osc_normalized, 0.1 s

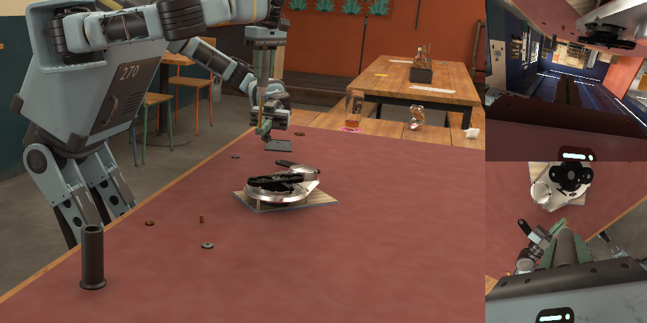R 500 -33 324, 0 0 -100, -51 -86 0, 31. L 501 -21 162, 0 -98 -18, 100 0 0, 2. Base. Camera 906 -1508 532, -28 92 -29, 95 31 6

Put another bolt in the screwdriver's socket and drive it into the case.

[0.000, 0.000, 0.000, 0.000, 0.000, 0.000, 0.99, 0.000, 0.000, 0.000, 0.000, 0.000, 0.000, 1.00, 0.000, 0.000, 0.000]
